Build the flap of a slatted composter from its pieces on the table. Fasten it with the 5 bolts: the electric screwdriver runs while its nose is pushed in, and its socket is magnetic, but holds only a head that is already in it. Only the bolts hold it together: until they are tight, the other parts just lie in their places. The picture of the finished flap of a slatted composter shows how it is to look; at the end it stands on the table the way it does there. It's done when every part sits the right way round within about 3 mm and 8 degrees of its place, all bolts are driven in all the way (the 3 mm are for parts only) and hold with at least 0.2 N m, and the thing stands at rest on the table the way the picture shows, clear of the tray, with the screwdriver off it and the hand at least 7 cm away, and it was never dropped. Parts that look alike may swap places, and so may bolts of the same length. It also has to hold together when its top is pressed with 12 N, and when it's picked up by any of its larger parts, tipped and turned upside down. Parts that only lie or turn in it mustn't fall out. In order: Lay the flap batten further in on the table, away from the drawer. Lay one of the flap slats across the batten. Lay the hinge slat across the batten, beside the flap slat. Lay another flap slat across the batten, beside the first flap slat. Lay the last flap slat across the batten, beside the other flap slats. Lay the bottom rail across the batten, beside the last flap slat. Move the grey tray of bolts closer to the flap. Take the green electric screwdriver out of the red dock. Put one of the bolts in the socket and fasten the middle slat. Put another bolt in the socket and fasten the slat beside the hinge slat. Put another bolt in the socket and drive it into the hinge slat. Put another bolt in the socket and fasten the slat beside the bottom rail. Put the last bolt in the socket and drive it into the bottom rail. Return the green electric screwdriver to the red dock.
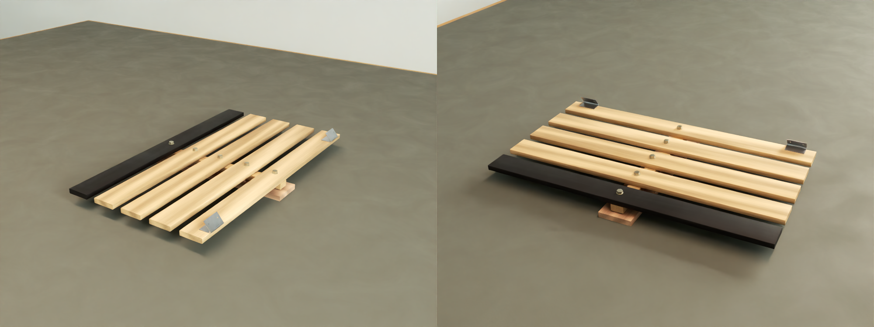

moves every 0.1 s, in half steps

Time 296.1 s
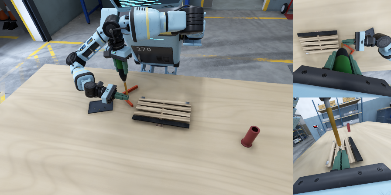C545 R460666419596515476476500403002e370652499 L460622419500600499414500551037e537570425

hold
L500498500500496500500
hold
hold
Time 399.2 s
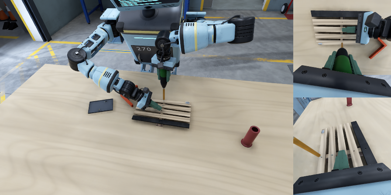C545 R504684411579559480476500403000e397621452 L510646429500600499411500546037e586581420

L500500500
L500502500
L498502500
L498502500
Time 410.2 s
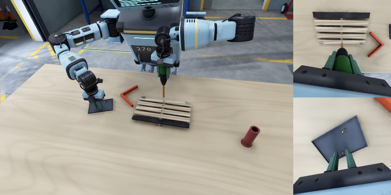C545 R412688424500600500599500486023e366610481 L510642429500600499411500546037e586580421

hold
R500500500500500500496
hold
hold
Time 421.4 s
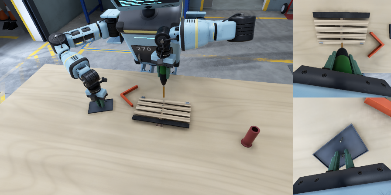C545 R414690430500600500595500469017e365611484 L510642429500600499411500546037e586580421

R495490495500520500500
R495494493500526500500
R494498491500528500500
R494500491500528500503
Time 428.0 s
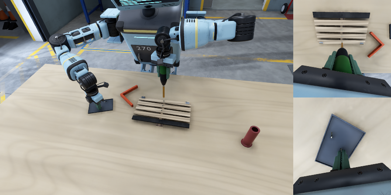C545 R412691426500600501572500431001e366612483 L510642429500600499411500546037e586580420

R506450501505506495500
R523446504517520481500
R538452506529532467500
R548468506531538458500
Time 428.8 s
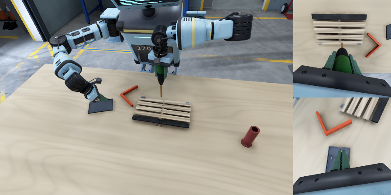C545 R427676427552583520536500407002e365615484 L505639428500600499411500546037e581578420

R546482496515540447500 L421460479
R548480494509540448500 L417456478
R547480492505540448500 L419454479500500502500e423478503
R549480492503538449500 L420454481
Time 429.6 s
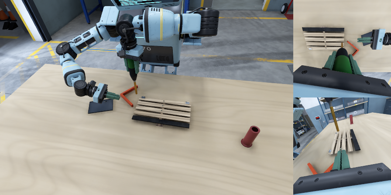C545 R449668422595524483482500402002e363635498 L471622419500600500411500546037e548572421

R560492486495512483500e524562500 L437494497
R549494488496508490500e521546494 L454504502
R533498492 L472506505
R516498497500502498500
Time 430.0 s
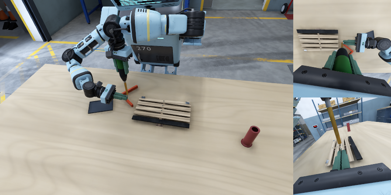C545 R459666419596515476476500403002e367645497 L460622419500600500411500546037e537573423

L498498500
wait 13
R500500500
hold
hold
hold
hold
hold
hold
hold
hold
L500500502
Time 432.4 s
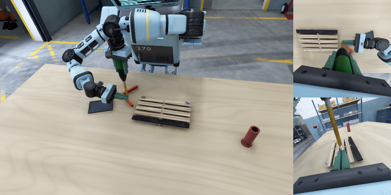C545 R460666420596515476476500403002e367645497 L460622419499600500411500546037e537573423

L500506502
L502510502
L502510502
L500508502
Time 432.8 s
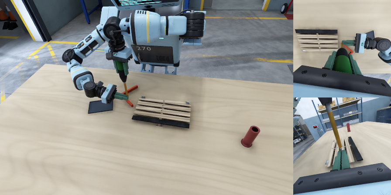C545 R460666419596515476476500403002e367645497 L460624419499600500411500546037e537574422

L500506500
L500504500
L500502500
R500498500 L500502500
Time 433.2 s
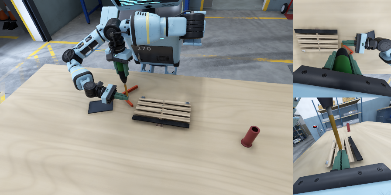C545 R460667420596515476476500403002e367645497 L460626419499600500411500546037e537575422

hold
L500502502500506500500
L500502500500518500500e500498500
L500502500500526500500
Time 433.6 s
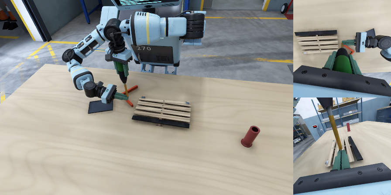C545 R460666419596515476476500403002e367645497 L460626419499600500415500553036e537575422

L500500500500528500500
R500500500500500498500 L500500502500530500500
R500498500 L500500502500530500500
L500500502500530500500
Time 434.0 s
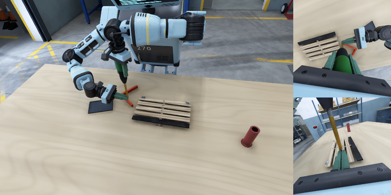C545 R460666419596515476476500403001e367645497 L460626419499600500429500571036e537576421

L500500500500530500500
L500500500500530500500
L500500500500530500500
L500498500500530500500e498500500
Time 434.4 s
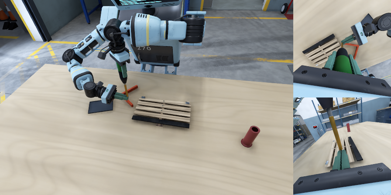C545 R460666419596515476476500403002e367645497 L460626419499600500447500585036e537578420

L500498502500530500500
L500498502500528500500
L500500500500530500500
L500500500502530500500
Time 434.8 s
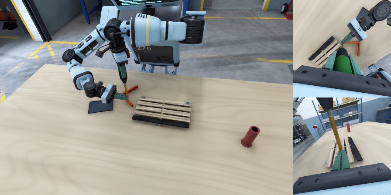C545 R460666419596515476476500403001e367645497 L460626419499600500467500595036e537579420

L500500500500530500500
L500500502500530500500
L500500502500528500500
L500500500500528500500e498500500
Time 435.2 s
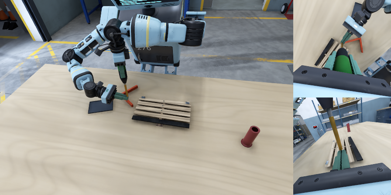C545 R460666419596515476476500403001e367645497 L460626419499600499488501599036e537580419

L500500500500530500500
L500500502500530500500
L500498502500530500500
L500498500500530500500
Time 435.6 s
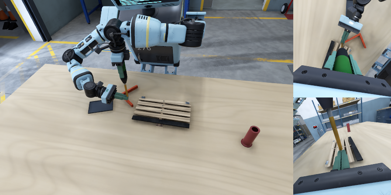C545 R460666419596515476476500403001e367645497 L460626420499600499511501599036e537581419

L500498500502530500500
L500500500500524498500
hold
L500500500500502500500
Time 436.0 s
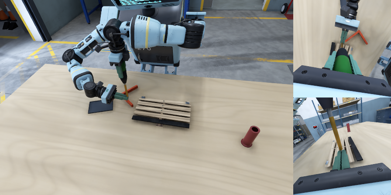C545 R460666419596515476476500403001e367645497 L460626420500600499525501597037e536582419

hold
L500498500
hold
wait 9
L500498498
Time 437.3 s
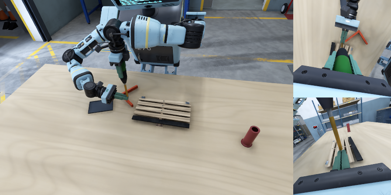C545 R460666419596515476476500403001e367645497 L460626419500600499524501597037e536582419

hold
L502498500
hold
L502498502
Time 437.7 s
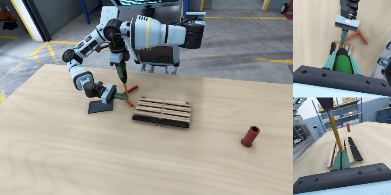C545 R460666419596515476476500403001e367645497 L460626419500600500524500597037e536582419

hold
L500498502
L498498502
L498498500
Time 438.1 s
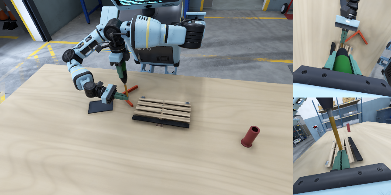C545 R460666419596515476476500403001e367645497 L460626420500600499524501597037e536582419

hold
hold
L502500500500496500500
L502500500500486500500e502492502
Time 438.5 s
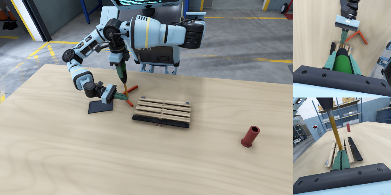C545 R460666419596515476476500403002e367645497 L460626419500600499523501597037e536582419

L500498500500476500500
L500498500500470500500
L500500500500470500500
L500498500500470500500
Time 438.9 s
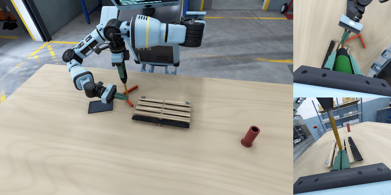C545 R460666419596515476476500403002e367645497 L460626419500600500504500600037e537581419

L500498500500470500500
L500498500500470500500e501490504
L500500500500470500500
L500498500500470500500
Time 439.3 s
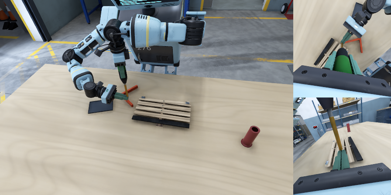C545 R460666419596515476476500403001e367645497 L460626419500600500481500598037e537580420

L500498500500472500500
L500498502500472500500
L500498502500470500500
L500498500500470500500
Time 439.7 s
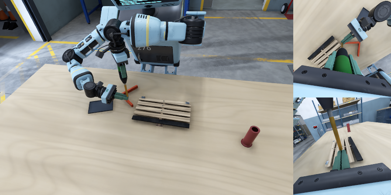C545 R460666419596515476476500403001e367645497 L460626419500600500460500592037e537579420

L500498500500470500500e501490506
L500498500500470500500
L500498502500470500500
L500496500500470500500
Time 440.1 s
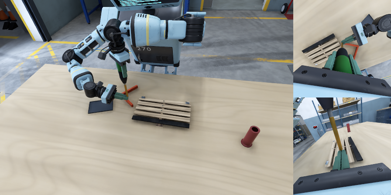C545 R460666419596515476476500403001e367645497 L460626419500600499440500580037e537577421

L500500500500472500500
L500498500500472500500
L500498500500470500500e501488504
L500498500500470500500
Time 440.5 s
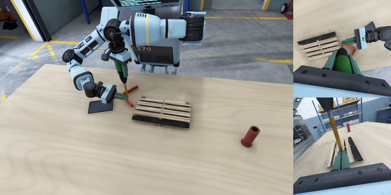C545 R460666419596515476476500403001e367645497 L460626419500600500424500565037e537576421

L500498500500470500500
L500500500500470500500
L502498500500474500500
L500496500500486500500
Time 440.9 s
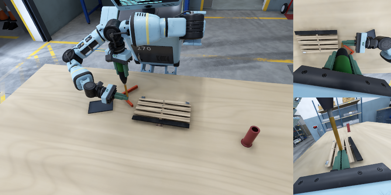C545 R460666419596515476476500403001e367645497 L460626419500600500412500548037e537575422

hold
L500498500
hold
hold
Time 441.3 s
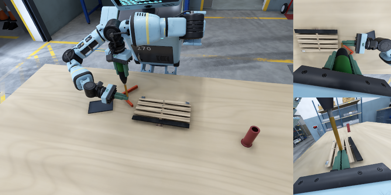C545 R460666419596515476476500403002e367645497 L460626419500600500411500546037e537575422

hold
hold
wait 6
R500500500500500500514
R500500500500500500510
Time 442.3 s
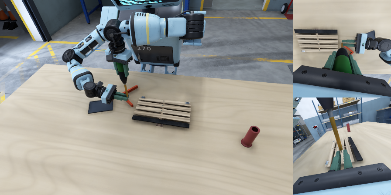C545 R460666419596515476476500403015e367645497 L460626419500600500411500546037e537575422

hold
hold
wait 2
L504496499
L523496494
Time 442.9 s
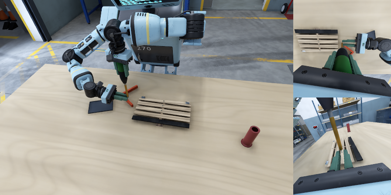C545 R460666419596515476476500403012e367645497 L461626419500600500411500546036e537575422

R504502499500500502500e502506500 L546496486e547492490
R523512494501500508500e510512488 L569508476
R547522490503500516503 L582520468
R572526484506500523500 L587530461
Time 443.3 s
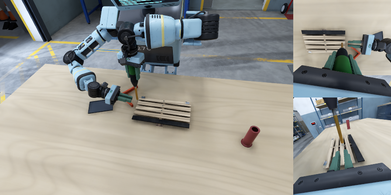C545 R467670418594523476476500403015e369646494 L476629413499600500411500546036e551575419

R590528483507500529495 L588530459e585518488
R597526484507500531500 L589528461
R597524484509500531493 L587526463
R597522484509502531500 L580532468e575520499
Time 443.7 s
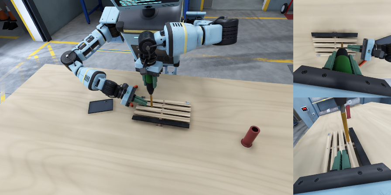C545 R488675414587544479476501403003e377635473 L494636405500600500411500546036e569580416

R591524485507502531495 L567536474
R573528486506500525500 L544532484
R555534491505500517500 L523528492
R535530492 L508514499
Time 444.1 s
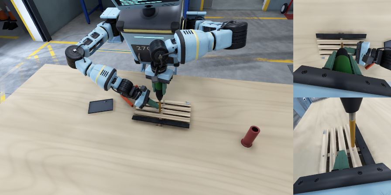C545 R503682412579558481476500403000e395618453 L503643402500600500411500546036e578584416

R519524495
R508516499
hold
hold
hold
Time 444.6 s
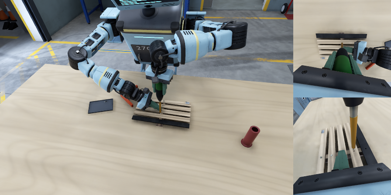C545 R505684411579559480476500403000e398619451 L503644402500600500411500546036e579585416

R500500500
hold
hold
hold
L500498500
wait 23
L500500500
L500504498
L500508498
L500508498
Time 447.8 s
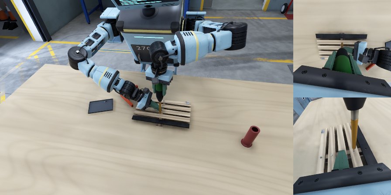C545 R505684411579559480476500403000e398619451 L503645401500600500411500546036e579586416

L500506500
L500504500
L500504500
L500502500
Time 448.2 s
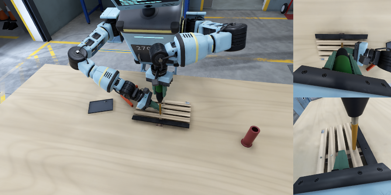C545 R505684411579559480476500403000e398619451 L503647401500600500411500546036e578586416

L500500500
L500500500
L500502500
L500504500
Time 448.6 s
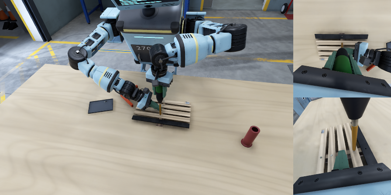C545 R505684411579559480476500403000e398619451 L503647401500600500411500546036e579587416

L500504500
L500504500
L500506500
L500506500
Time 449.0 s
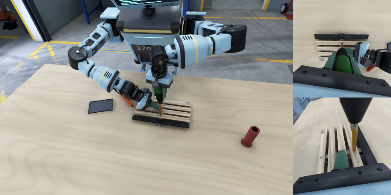C545 R505684411579559480476500403000e398619451 L503649401500600500411500546036e579588416

L500508500
L500512500
L500510500
L500498500
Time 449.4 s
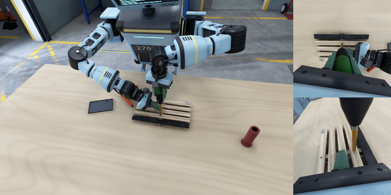C545 R505684411579559480476500403000e398619451 L503650401500600500411500546036e578588415

L500496500
hold
hold
hold
hold
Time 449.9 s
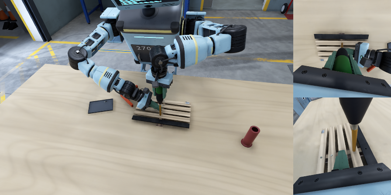C545 R505684411579559480476500403000e398619451 L503649401500600500411500546036e578588415

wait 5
R500502500 L500504500
R500506500 L500508500
R500510500 L500512498
R500512500 L500514498
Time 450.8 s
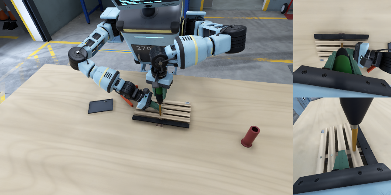C545 R505685411579558480476500403000e399619452 L503650401500600500411500546036e578588415

R498514500
R498514500
L500510498
R498514500503500504500
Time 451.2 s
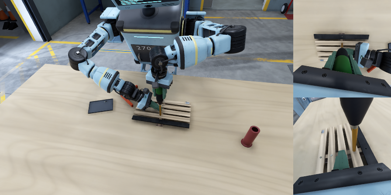C545 R505685411579557480476500403000e398620452 L503650401500600500411500546036e578588415

hold
L502512498
hold
hold
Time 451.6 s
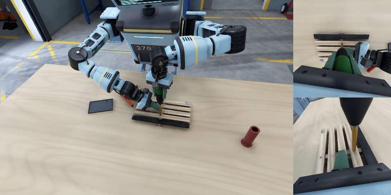C545 R505685411579558480476500403000e398620452 L503650401500600500411500546036e579589415

L500510498
hold
L500510498
hold
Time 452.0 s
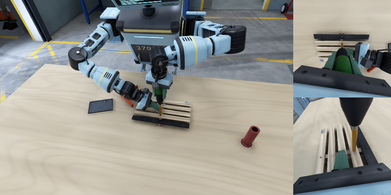C545 R505685411579558480476500403000e398620452 L503650401500600500411500546036e578589415

L500510498
hold
L500510498
hold
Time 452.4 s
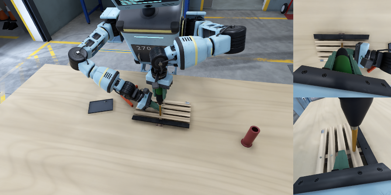C545 R505685411579558480476500403000e398620452 L503650401500600500411500546036e578589415

hold
hold
L500510498
hold
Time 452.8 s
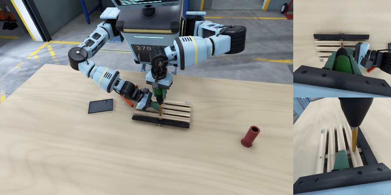C545 R505685411579558480476500403000e398620452 L503651401500600500411500546036e578589415

L500512500
hold
hold
hold
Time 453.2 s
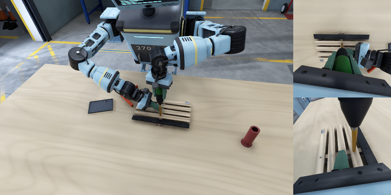C545 R505685411579558480476500403000e398620452 L503651402500600499411500546036e578589415

hold
hold
hold
hold
